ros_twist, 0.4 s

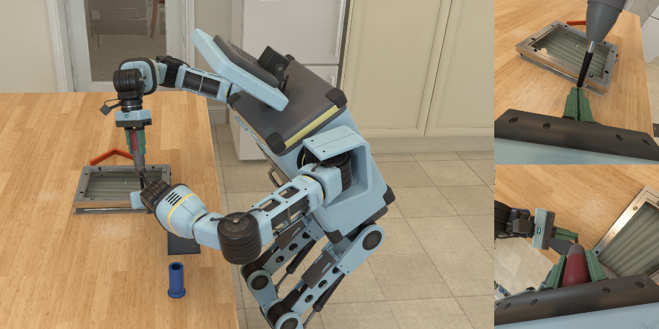R 512 -146 240, 0 34 -94, 50 -81 -30, 34. L 511 -84 99, 0 -82 -58, -100 0 0, 2. Base. Camera 808 1388 1043, -35 -81 -48, -93 38 4

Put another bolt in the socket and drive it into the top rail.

right_twist: {linear: {x: -0.003, y: 0.003, z: -0.001}, angular: {x: 0.00, y: -0.36, z: 0.97}}
right_gripper: {position: 0.025}
left_twist: {linear: {x: 0.000, y: 0.000, z: 0.000}, angular: {x: 0.00, y: 0.00, z: 0.00}}
left_gripper: {position: 0.003}
cmd_vel: {linear: {x: 0.000, y: 0.000}, angular: {z: 0.000}}
